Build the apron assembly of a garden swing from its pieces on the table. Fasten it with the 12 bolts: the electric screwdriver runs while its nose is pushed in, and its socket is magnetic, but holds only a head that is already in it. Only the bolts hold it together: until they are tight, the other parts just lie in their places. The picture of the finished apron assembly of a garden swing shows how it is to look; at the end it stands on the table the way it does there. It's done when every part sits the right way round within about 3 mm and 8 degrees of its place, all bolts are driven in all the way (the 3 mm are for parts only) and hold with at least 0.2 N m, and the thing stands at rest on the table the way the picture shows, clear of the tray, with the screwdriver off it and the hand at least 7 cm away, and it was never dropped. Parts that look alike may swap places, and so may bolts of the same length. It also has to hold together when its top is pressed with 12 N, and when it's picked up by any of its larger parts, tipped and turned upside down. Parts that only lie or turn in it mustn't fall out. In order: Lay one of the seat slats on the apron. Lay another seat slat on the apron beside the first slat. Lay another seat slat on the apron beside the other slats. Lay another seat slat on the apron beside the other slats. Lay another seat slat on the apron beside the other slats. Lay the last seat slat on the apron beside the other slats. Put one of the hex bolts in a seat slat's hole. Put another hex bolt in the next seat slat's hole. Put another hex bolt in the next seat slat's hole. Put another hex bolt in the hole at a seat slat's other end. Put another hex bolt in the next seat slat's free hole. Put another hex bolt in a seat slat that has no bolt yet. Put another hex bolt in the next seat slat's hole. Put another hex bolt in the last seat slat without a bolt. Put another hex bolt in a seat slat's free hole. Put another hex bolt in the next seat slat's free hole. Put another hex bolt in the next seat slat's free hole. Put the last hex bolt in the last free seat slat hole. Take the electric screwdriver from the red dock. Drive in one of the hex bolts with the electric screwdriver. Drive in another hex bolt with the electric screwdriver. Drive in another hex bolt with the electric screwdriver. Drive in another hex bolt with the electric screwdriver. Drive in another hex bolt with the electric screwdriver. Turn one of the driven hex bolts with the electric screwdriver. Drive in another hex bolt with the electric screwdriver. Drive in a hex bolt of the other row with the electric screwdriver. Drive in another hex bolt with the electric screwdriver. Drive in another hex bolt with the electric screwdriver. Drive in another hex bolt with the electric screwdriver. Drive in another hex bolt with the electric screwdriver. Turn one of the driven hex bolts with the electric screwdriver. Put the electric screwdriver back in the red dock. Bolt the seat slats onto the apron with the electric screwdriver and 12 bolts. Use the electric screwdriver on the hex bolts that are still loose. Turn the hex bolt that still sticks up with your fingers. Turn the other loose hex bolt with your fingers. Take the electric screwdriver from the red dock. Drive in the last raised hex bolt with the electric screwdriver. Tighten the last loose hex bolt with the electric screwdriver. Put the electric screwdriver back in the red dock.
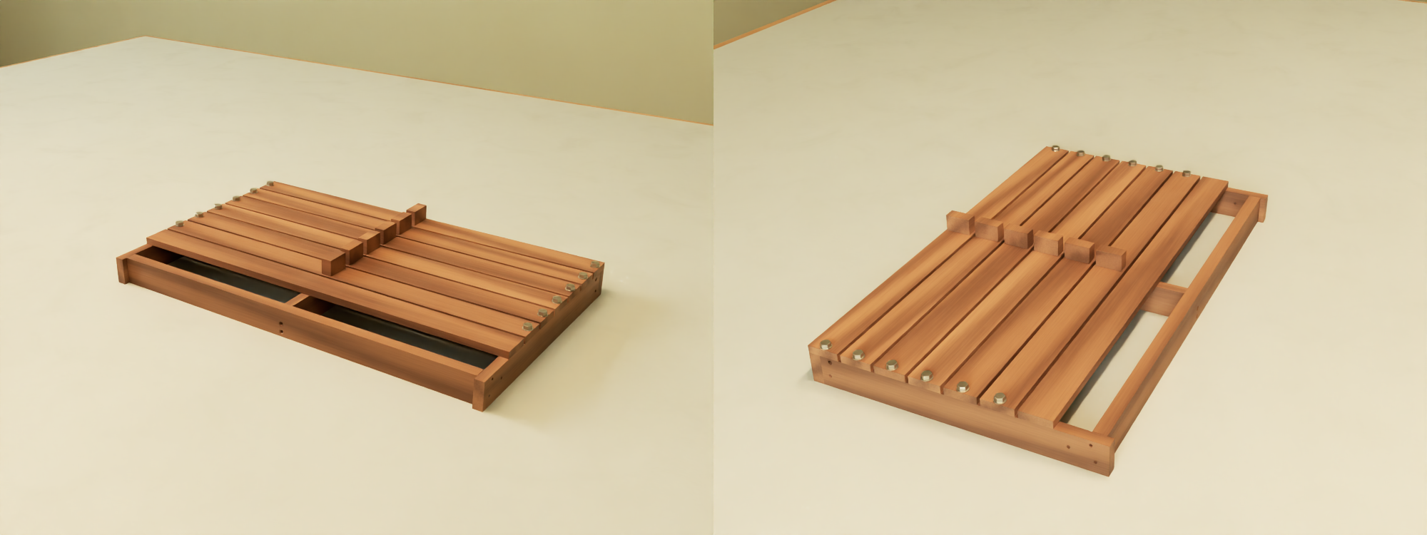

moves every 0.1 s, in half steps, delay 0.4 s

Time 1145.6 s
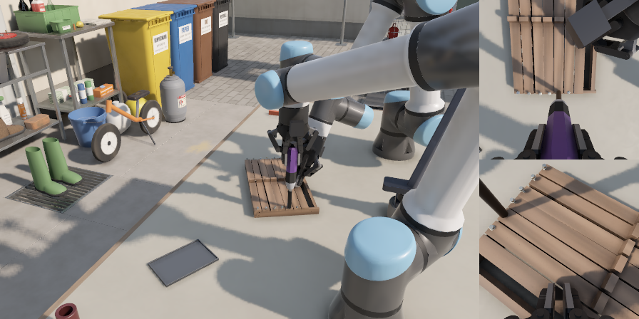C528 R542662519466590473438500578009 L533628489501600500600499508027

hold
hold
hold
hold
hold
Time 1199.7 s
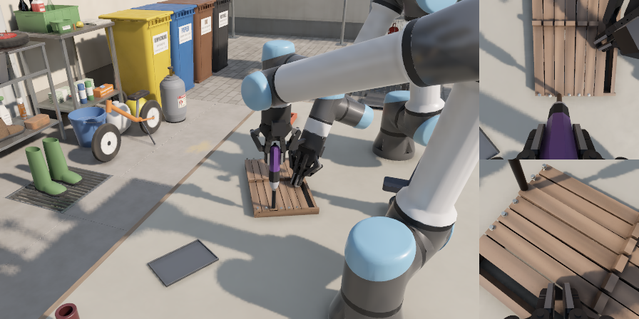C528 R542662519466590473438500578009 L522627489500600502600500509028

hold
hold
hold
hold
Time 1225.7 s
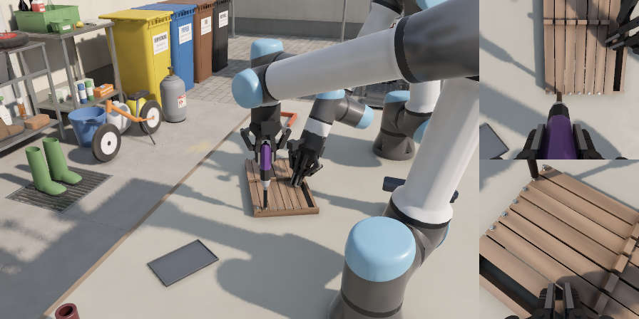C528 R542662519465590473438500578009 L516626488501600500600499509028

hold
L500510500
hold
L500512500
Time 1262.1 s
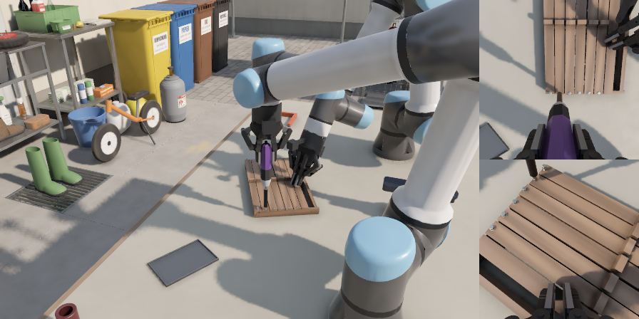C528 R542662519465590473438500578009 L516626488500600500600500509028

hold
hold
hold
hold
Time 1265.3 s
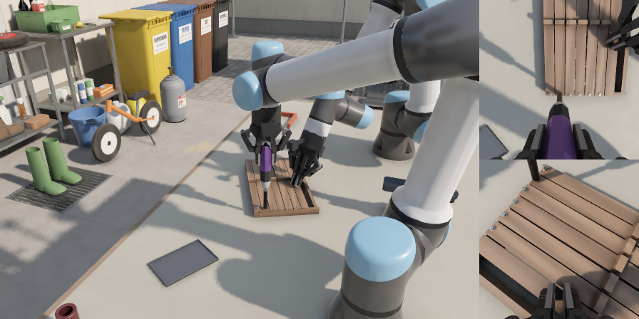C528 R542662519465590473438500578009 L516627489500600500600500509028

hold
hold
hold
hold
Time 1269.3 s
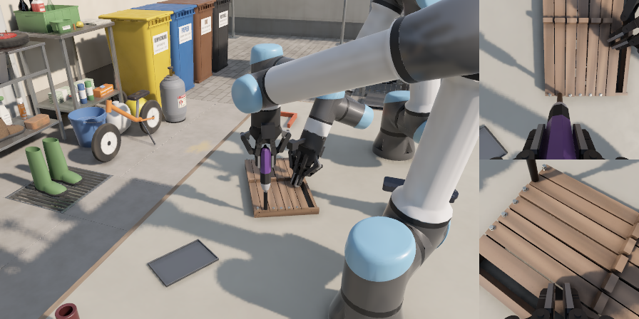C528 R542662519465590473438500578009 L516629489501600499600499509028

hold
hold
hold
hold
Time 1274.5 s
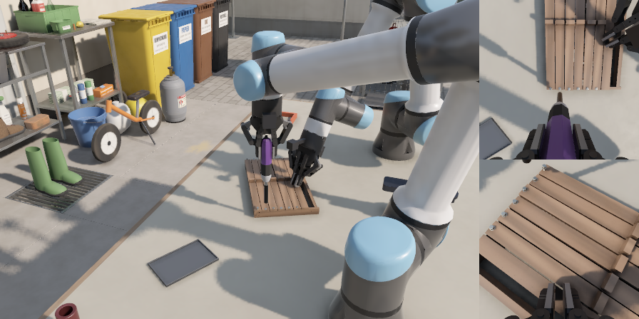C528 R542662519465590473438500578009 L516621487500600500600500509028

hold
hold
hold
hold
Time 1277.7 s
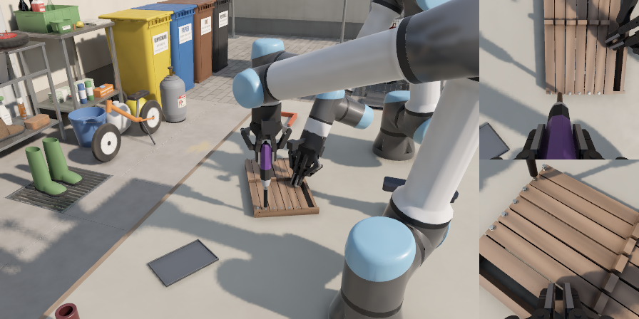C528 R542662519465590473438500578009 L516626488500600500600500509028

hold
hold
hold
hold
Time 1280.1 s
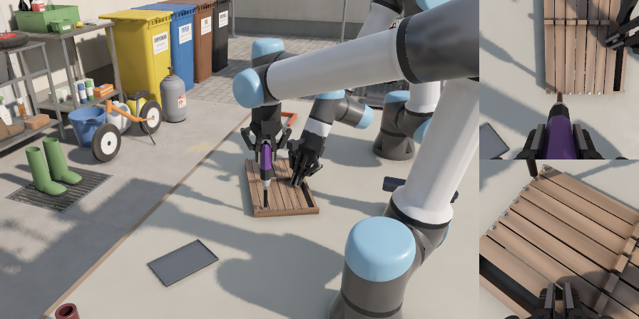C528 R542662519465590473438500578009 L516626488500600500600500509028

L501504502
L500506500
L500508500
L500508500
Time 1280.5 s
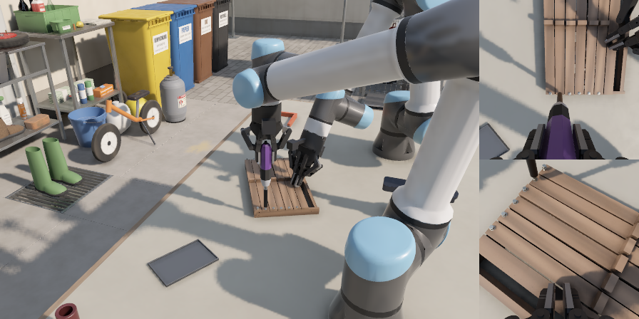C528 R542662519465590473438500578009 L516626488500600500600500509028

L500506500
hold
L500502500
L498502501
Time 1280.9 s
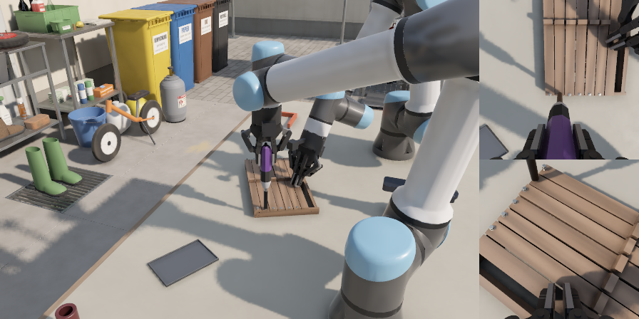C528 R542662519465590473438500578009 L516627489500600500600500509028

hold
hold
hold
hold
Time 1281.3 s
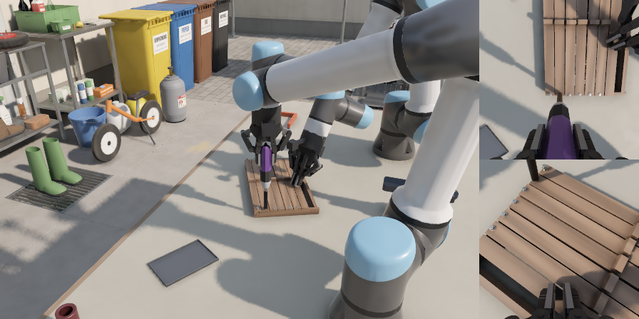C528 R542662519465590473438500578009 L516627489500600500600500509028

hold
hold
hold
hold
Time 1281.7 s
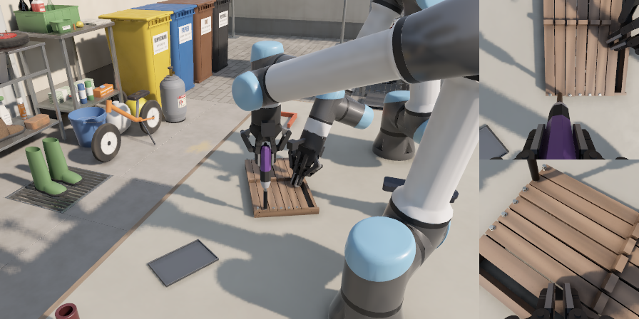C528 R542662519465590473438500578009 L516627489500600500600500509028

hold
hold
hold
hold
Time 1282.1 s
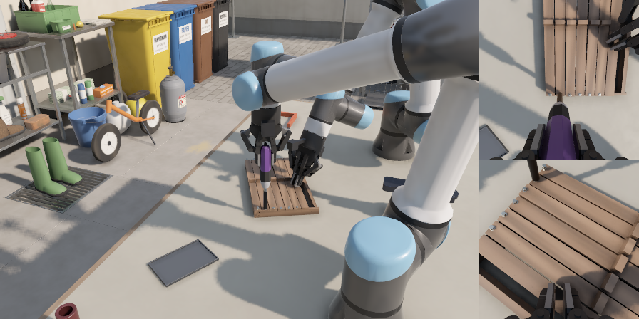C528 R542662519465590473438500578009 L516627489500600500600500509028

hold
hold
hold
hold
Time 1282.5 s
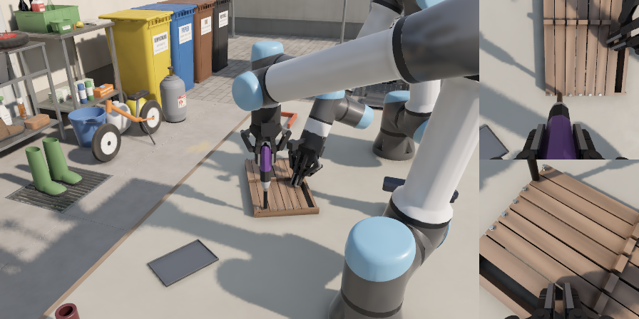C528 R542662519465590473438500578009 L516627489500600500600500509028

hold
hold
hold
hold
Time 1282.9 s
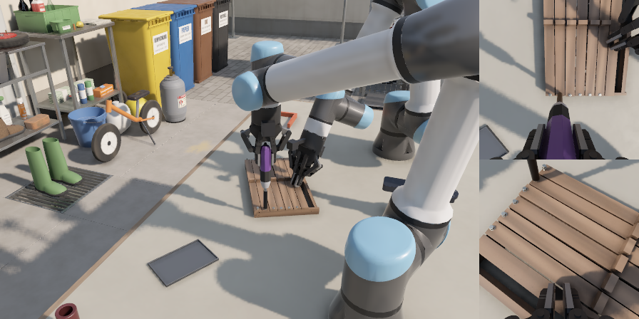C528 R542662519465590473438500578009 L516627489500600500600500509028

hold
hold
hold
hold
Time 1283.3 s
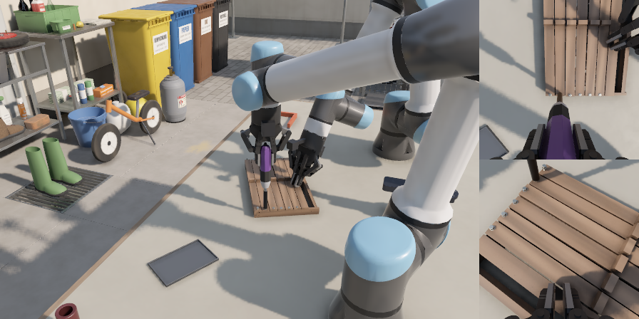C528 R542662519465590473438500578009 L516627489500600500600500509028

hold
hold
L500506500
L500508500
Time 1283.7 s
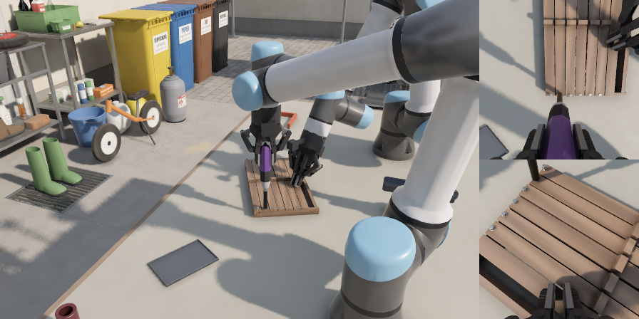C528 R542662519465590473438500578009 L516627489500600500600500509028

L500510500
L502510499
L501510497
L499510498
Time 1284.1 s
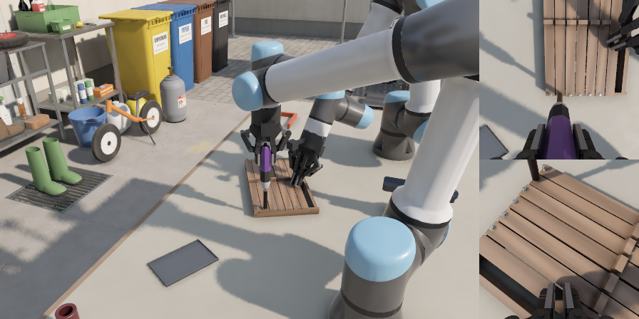C528 R542662519465590473438500578009 L516628489500600500600500509028

L500510500
hold
L500510500
L500512500
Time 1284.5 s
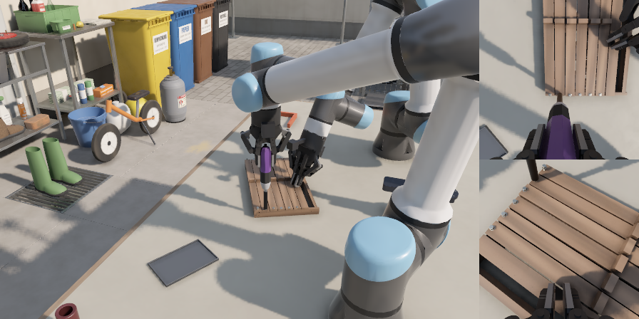C528 R542662519465590473438500578009 L516629489501600500600499509028

hold
hold
L500512500
hold
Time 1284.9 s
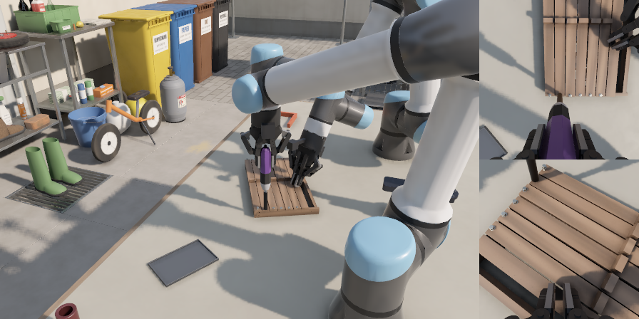C528 R542662519465590473438500578009 L516629489501600499600499509028

hold
hold
hold
R502518499
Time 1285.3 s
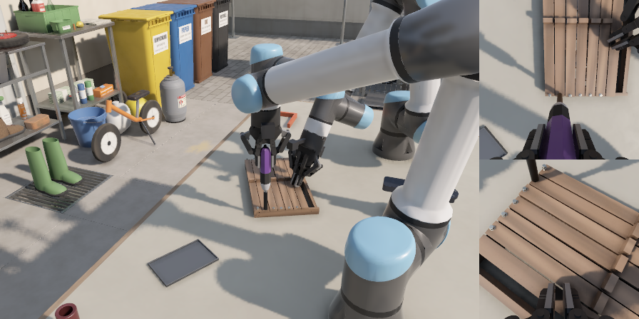C528 R542662519465590473438500578009 L516629489501600499600499509028

hold
hold
hold
hold
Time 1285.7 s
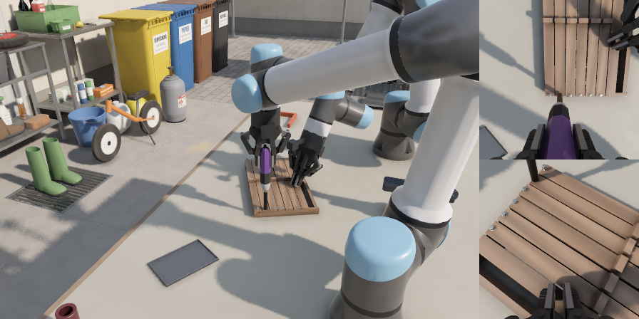C528 R542662519465590473438500578009 L516629489501600499600499509028

hold
hold
hold
hold
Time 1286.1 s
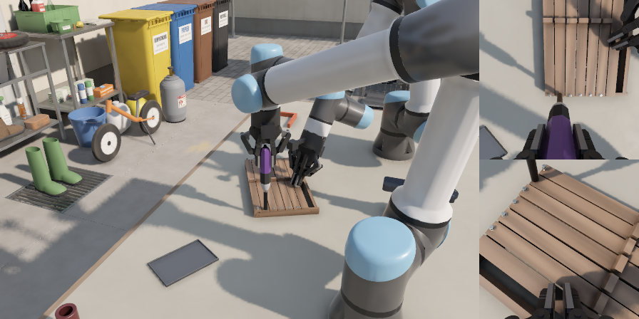C528 R542662519465590473438500578009 L516629489501600499600499509028

hold
hold
hold
hold
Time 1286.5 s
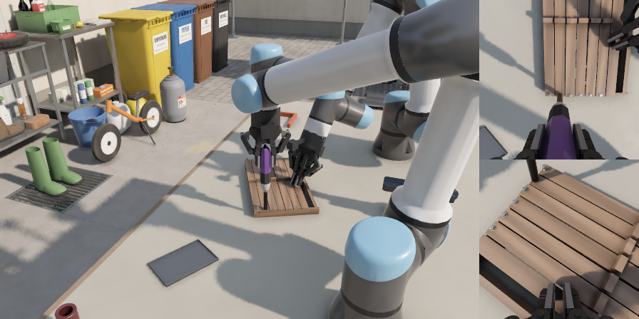C528 R542662519465590473438500578009 L516629489501600499600499509028

hold
hold
hold
hold
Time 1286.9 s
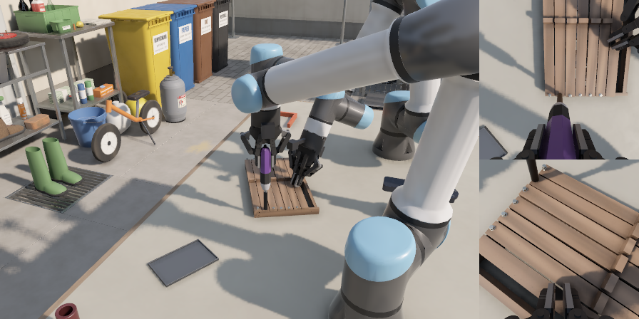C528 R542662519465590473438500578009 L516629489501600499600499509028

hold
hold
hold
hold
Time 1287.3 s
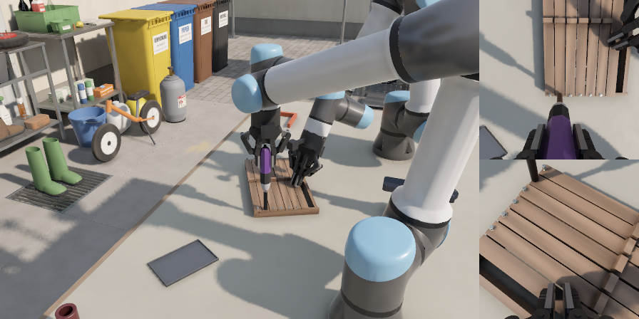C528 R542662519465590473438500578009 L516629489501600499600499509028

hold
hold
hold
hold
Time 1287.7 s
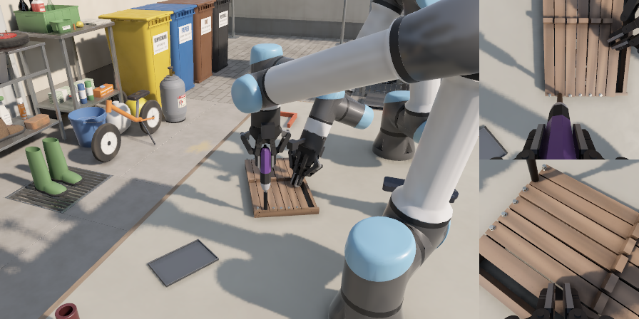C528 R542662519465590473438500578009 L516629489501600499600499509028

hold
hold
hold
hold
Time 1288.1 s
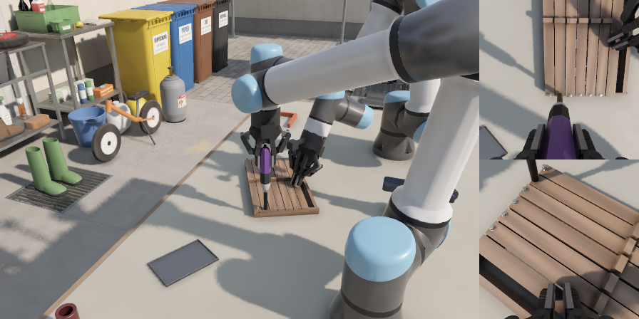C528 R542662519465590473438500578009 L516629489501600499600499509028

hold
hold
hold
hold
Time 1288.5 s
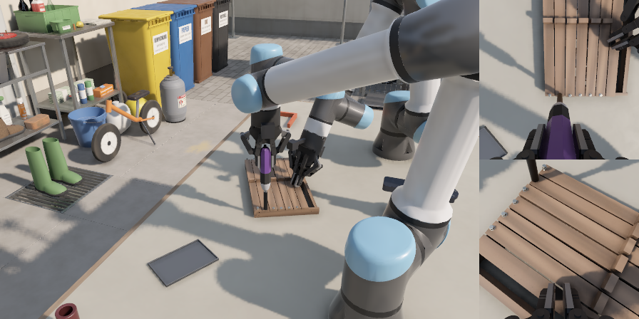C528 R542662519465590473438500578009 L516629489501600499600499509028

hold
hold
hold
hold
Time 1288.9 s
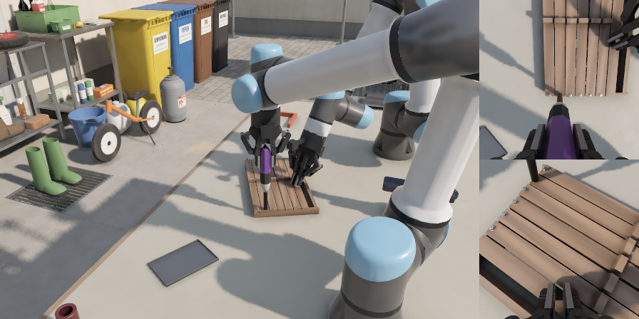C528 R542662519465590473438500578009 L516629489501600499600499509028

hold
hold
hold
hold
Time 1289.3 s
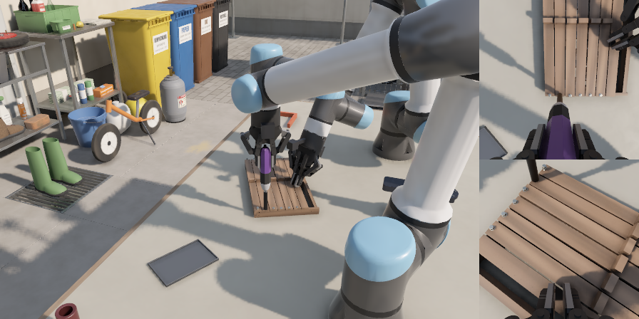C528 R542662519465590473438500578009 L516629489501600499600499509028

hold
hold
hold
hold
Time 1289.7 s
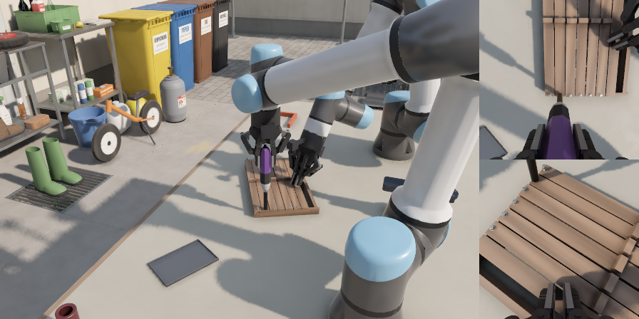C528 R542662519465590473438500578009 L516629489501600499600499509028

hold
hold
hold
hold
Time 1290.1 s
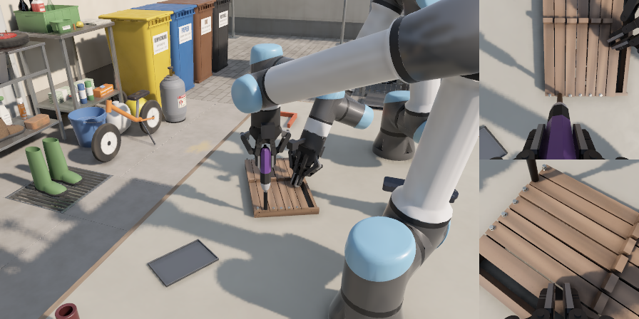C528 R542662519465590473438500578009 L516629489501600499600499509028

hold
hold
hold
hold
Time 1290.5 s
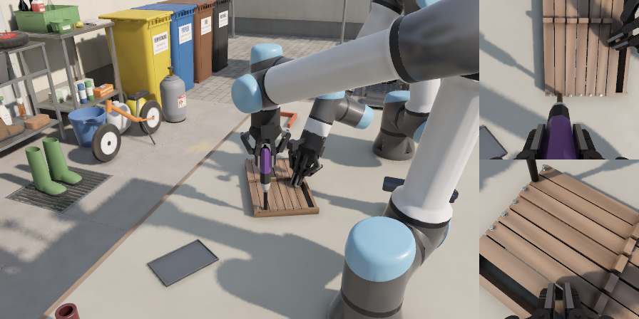C528 R542662519465590473438500578009 L516629489501600499600499509028

hold
hold
hold
hold
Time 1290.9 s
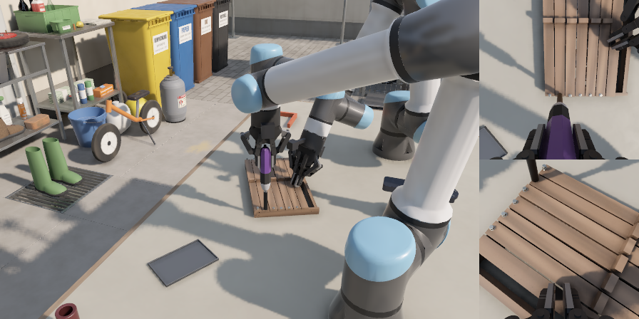C528 R542662519465590473438500578009 L516629489501600499600499509028

hold
hold
hold
hold
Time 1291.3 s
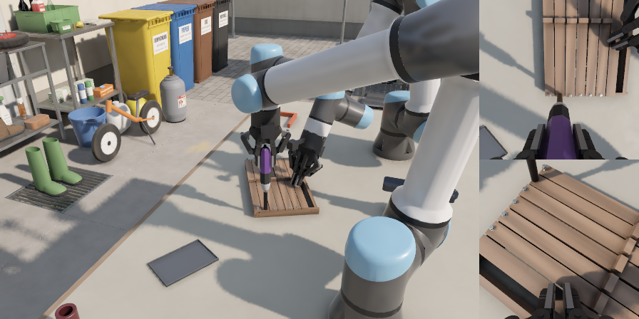C528 R542662519465590473438500578009 L516629489501600499600499509028

hold
hold
hold
hold
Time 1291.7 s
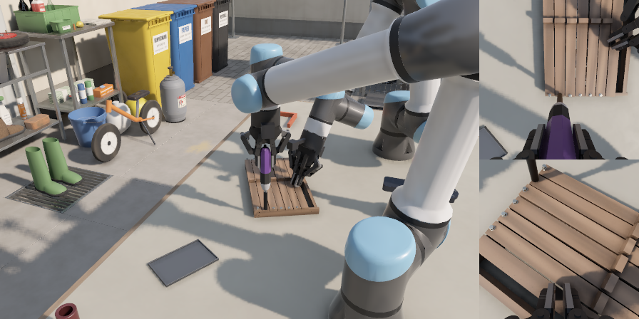C528 R542662519465590473438500578009 L516629489501600499600499509028

hold
hold
hold
hold
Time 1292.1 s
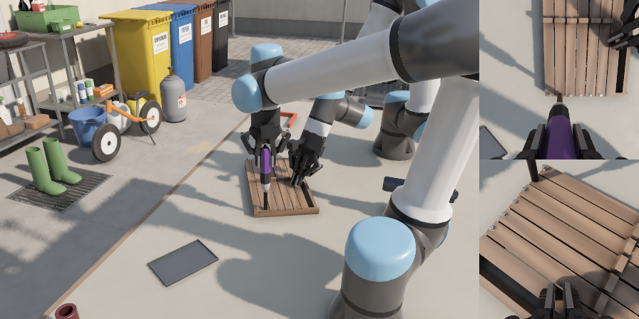C528 R542662519465590473438500578009 L516629489501600499600499509028

hold
hold
hold
hold
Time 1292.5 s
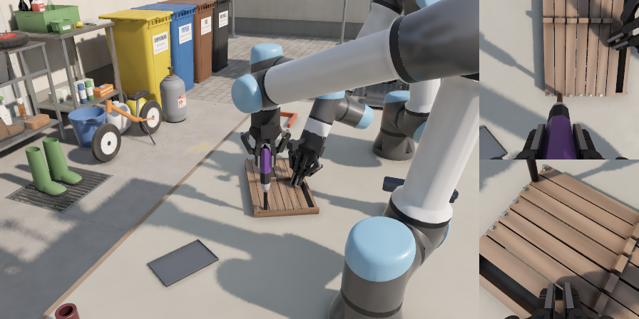C528 R542662519465590473438500578009 L516629489501600499600499509028

hold
hold
hold
hold
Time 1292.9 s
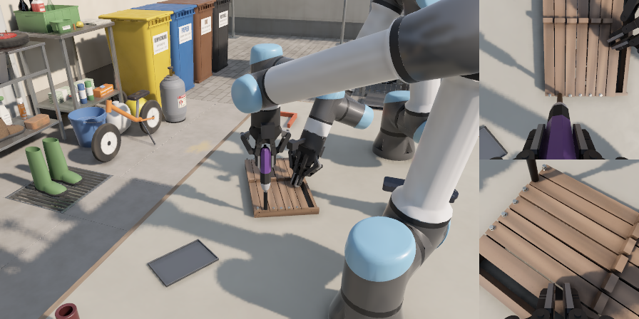C528 R542662519465590473438500578009 L516629489501600499600499509028

hold
hold
hold
hold
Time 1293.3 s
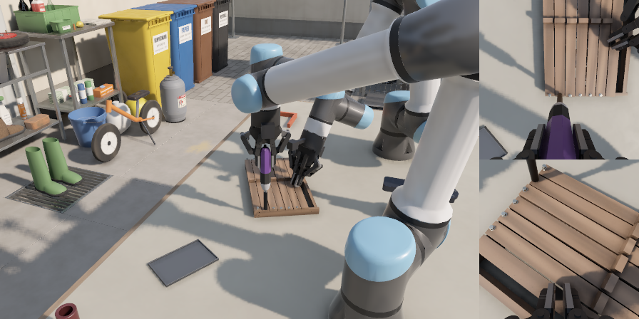C528 R542662519465590473438500578009 L516629489501600499600499509028

hold
hold
hold
hold
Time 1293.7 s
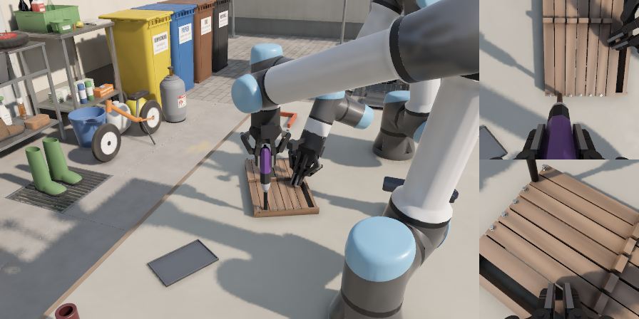C528 R542662519465590473438500578009 L516629489501600499600499509028

hold
hold
hold
hold
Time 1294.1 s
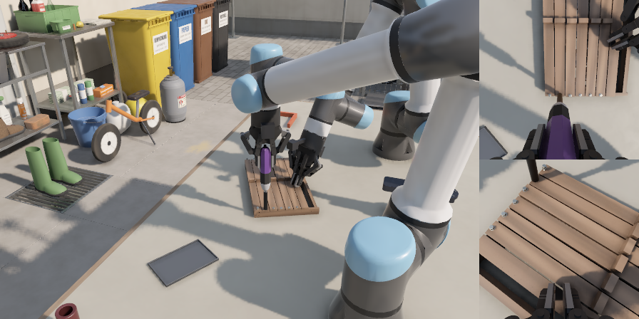C528 R542662519465590473438500578009 L516629489501600499600499509028

hold
hold
hold
hold
